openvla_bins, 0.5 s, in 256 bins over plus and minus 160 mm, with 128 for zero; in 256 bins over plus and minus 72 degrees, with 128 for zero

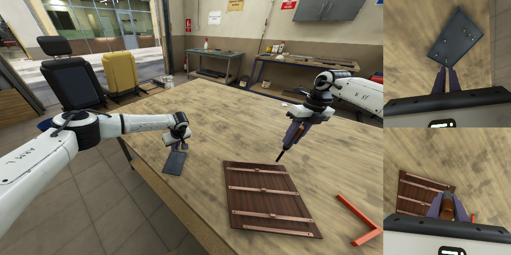R 430 57 556, 0 78 63, 100 -3 4, 30. L -95 118 714, -19 55 81, -84 33 -42, 10. Base. Camera 1340, 0 -78 -62

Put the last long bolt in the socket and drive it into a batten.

127 131 131 128 128 128 1 129 140 132 142 122 135 20 128 128 128
